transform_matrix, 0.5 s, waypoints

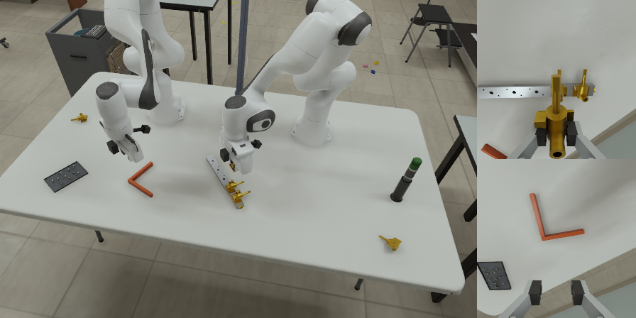R 510 -320 191, 0 0 -100, 57 82 0, 34. L 432 65 140, 4 0 -100, 79 61 3, 21. Camera 1295 226 1075, -69 -12 -72, -19 98 2
right matrix: -0.820 0.573 -0.002 0.510 0.573 0.820 0.000 -0.320 0.002 -0.001 -1.000 0.191; gripper: 0.034
left matrix: -0.607 0.793 0.040 0.432 0.794 0.608 0.004 0.065 -0.021 0.034 -0.999 0.140; gripper: 0.021

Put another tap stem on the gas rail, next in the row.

right matrix: -0.817 0.576 -0.008 0.510 0.576 0.817 0.002 -0.320 0.008 -0.003 -1.000 0.191
left matrix: -0.604 0.796 0.033 0.411 0.797 0.604 0.013 0.016 -0.010 0.034 -0.999 0.058; gripper: 0.000
